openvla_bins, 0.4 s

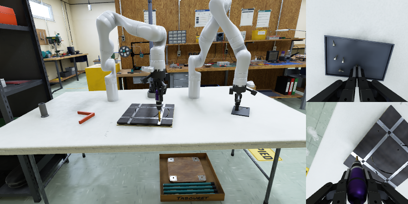R 31 -28 891, 4 95 32, -50 -26 83, 31. L 530 30 1068, 4 94 33, -39 32 -86, 2. Camera 430, -4 -94 -33

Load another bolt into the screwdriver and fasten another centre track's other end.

129 129 128 128 128 128 63 128 128 128 128 128 128 4
